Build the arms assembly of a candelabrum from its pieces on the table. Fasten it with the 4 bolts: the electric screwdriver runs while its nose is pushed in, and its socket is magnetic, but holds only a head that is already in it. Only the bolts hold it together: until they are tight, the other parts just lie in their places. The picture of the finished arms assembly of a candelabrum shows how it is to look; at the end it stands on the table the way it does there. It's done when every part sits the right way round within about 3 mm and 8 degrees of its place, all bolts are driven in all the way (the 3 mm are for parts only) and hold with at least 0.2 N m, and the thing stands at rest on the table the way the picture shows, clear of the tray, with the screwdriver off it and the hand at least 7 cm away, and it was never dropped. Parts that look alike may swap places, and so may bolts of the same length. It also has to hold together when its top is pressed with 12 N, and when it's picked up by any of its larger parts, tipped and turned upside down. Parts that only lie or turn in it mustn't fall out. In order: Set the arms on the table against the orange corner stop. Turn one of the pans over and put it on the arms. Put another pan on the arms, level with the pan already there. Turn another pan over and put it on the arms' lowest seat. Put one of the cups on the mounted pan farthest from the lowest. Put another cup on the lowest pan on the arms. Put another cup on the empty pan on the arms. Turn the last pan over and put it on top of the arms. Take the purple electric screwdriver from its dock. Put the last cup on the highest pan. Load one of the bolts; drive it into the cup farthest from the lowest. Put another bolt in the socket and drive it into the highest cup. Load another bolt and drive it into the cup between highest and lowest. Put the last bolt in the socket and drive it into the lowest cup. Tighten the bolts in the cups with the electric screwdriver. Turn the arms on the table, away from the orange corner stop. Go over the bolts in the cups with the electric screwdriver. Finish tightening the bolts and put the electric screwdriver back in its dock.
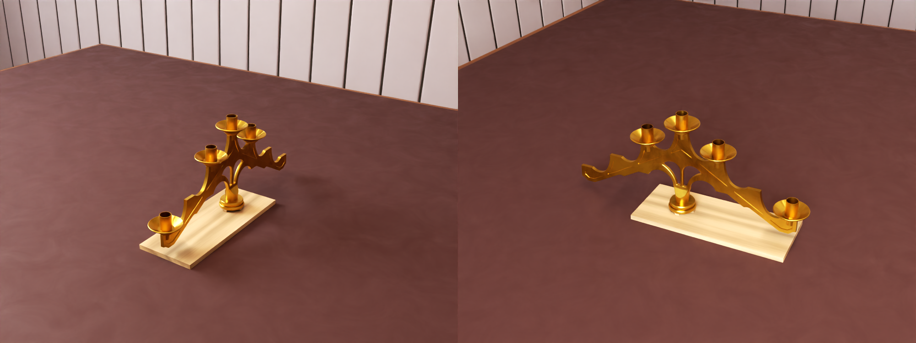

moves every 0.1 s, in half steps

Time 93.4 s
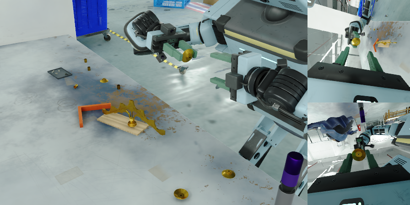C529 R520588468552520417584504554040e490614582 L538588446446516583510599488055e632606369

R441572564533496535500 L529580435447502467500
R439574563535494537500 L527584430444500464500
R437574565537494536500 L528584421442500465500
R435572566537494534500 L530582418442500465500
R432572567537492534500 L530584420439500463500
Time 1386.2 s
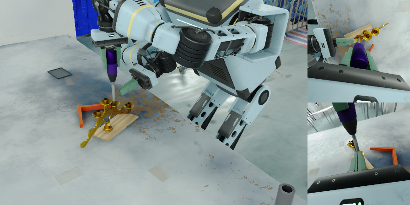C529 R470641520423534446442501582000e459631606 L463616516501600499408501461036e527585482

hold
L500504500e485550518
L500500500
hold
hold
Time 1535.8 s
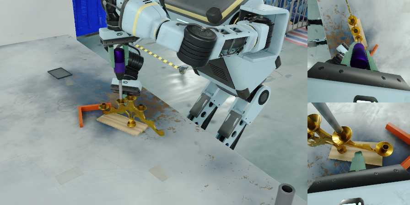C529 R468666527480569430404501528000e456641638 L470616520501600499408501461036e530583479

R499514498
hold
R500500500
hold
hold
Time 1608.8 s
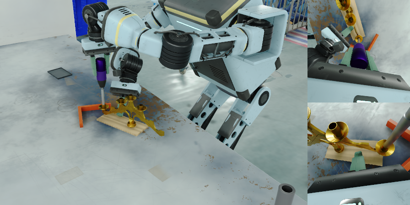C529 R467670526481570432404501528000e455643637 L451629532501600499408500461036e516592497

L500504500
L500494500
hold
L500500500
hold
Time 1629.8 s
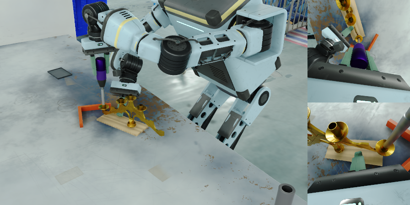C529 R467670526481570432404501528000e455642637 L451629532501600499408500461036e515598499

hold
hold
hold
hold
hold
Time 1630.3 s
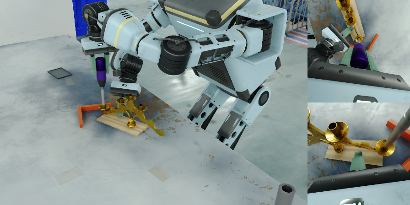C529 R467670526481570432404501528000e455642637 L451629532501600499408500461036e515598499

hold
hold
hold
hold
hold
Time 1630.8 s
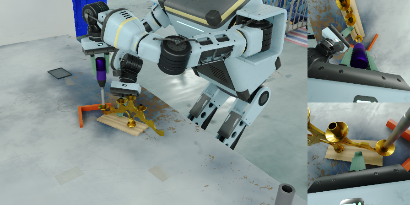C529 R467670526481570432404501528000e455642637 L451629532501600499408500461036e515598499

hold
hold
hold
hold
L500506500
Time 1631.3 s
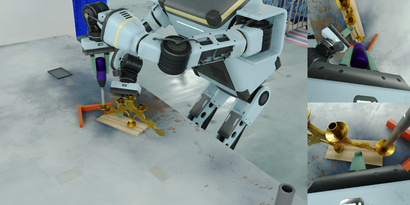C529 R467670526481570432404501528000e455642637 L451629532501600499408500461036e515598499

L500514500
hold
L499502498
L499496498
L500498500
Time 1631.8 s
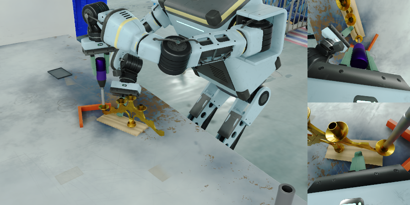C529 R467670526481570432404501528000e455642637 L451629532501600500408501460036e516598499

hold
hold
hold
Le498518507
hold
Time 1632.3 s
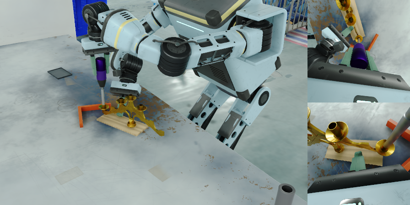C529 R467670526481571432404501528000e455643637 L451629532501600499408500461036e515599499

hold
hold
hold
hold
hold
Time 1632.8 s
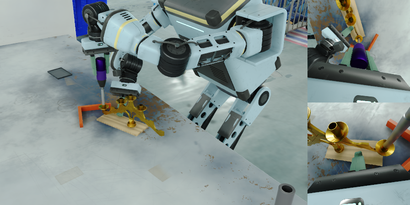C529 R467670526481570432404501528000e455643637 L451629532501600499408500461036e515600500

hold
hold
hold
hold
hold
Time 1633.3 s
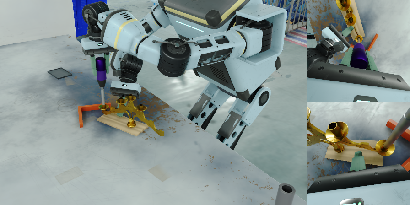C529 R467670526481570432404501528000e455643637 L451629532501600499408500461036e515600500

hold
hold
hold
hold
hold
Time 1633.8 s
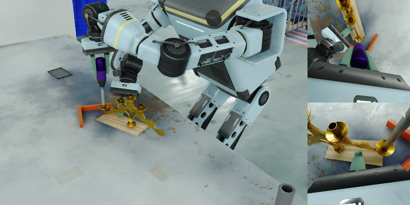C529 R467670526481570432404501528000e455643637 L451629532501600499408500461036e515600500

hold
hold
hold
hold
hold
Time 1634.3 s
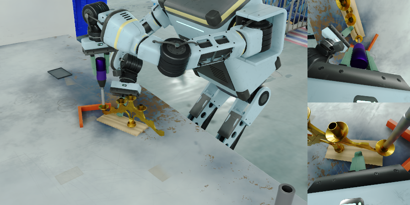C529 R467670526481570432404501528000e455643637 L451629532501600499408500461036e515600500

hold
hold
hold
hold
hold
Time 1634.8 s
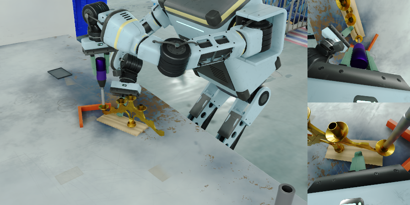C529 R467670526481570432404501528000e455643637 L451629532501600499408500461036e515600500

hold
hold
hold
hold
hold
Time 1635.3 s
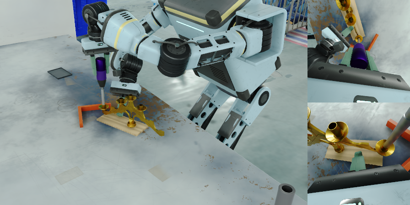C529 R467670526481570432404501528000e455643637 L451629532501600499408500461036e515600500

hold
hold
hold
hold
hold
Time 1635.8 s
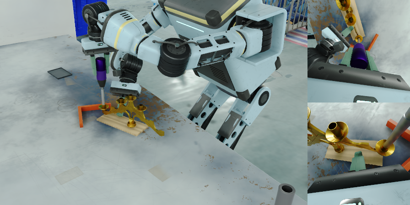C529 R467670526481570432404501528000e455643637 L451629532501600499408500461036e515600500

hold
hold
hold
hold
hold
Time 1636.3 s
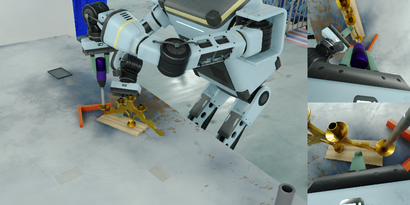C529 R467670526481570432404501528000e455643637 L451629532501600499408500461036e515600500

hold
hold
hold
hold
hold
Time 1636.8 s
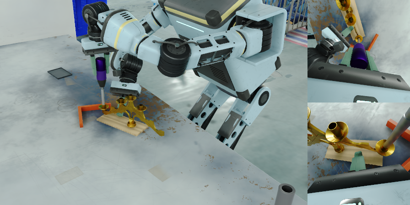C529 R467670526481570432404501528000e455643637 L451629532501600499408500461036e515600500

hold
hold
hold
hold
hold
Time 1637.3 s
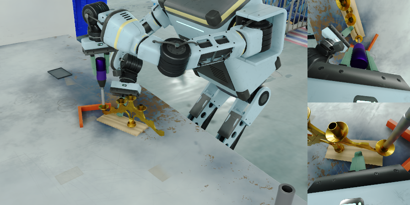C529 R467670526481570432404501528000e455643637 L451629532501600499408500461036e515600500

hold
hold
hold
hold
hold
